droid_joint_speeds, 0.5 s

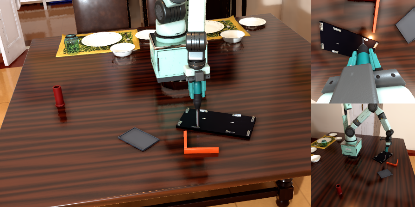R joints -19 41 -21 108 24 36 -19, 467 -10 169, 0 0 -100, 3 -100 0, 35. Camera 1885 -324 947, -87 9 -49, 14 99 -6

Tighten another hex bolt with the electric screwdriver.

[0.01, 0.01, 0.01, 0.01, 0.01, -0.02, -0.01, 0.73]
